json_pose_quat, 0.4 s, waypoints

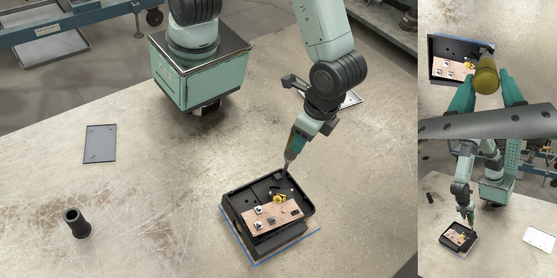R 451 -16 251, -4 8 -100, -26 96 9, 42. Camera 662 -489 829, -46 40 -80, 57 82 8
{"arm": {"position": [0.451, -0.016, 0.251], "rotation": [0.015, 0.132, -0.990, -0.042], "gripper": 0.042}}

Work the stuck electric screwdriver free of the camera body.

{"arm": {"position": [0.439, -0.016, 0.221], "rotation": [-0.014, 0.130, -0.991, -0.041]}}
